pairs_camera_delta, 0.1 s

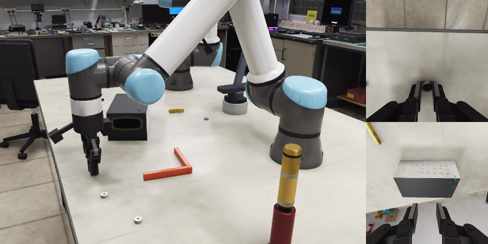R -40 -203 1147, -56 77 30, 2 38 -93, 30. L -237 112 913, -1 93 37, -44 -33 83, 17. Camera 471, 1 -93 -36

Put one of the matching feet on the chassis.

R: position x=+0 y=+0 z=+0 | L: position x=+0 y=-18 z=-1 rotation rx=+0.0 ry=+0.9 rz=+0.4 grip=-16
